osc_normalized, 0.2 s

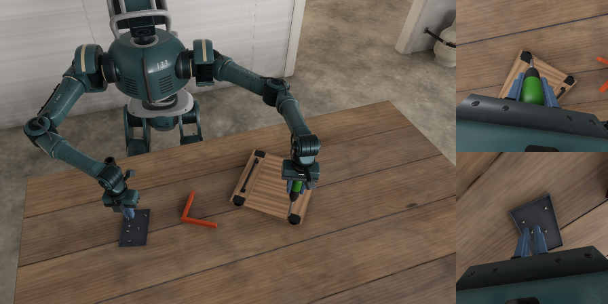R 516 -90 812, 1 7 -100, 19 98 7, 10. L 561 482 945, 0 -1 -100, -20 -98 1, 32. Base. Camera 1207 192 1847, -68 7 -73, 10 100 0

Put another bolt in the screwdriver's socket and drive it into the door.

[0.002, -0.048, -0.040, -0.065, 0.011, 0.191, 0.82, 0.000, 0.000, 0.000, 0.000, 0.000, 0.000, 1.00, 0.000, 0.000, 0.000]
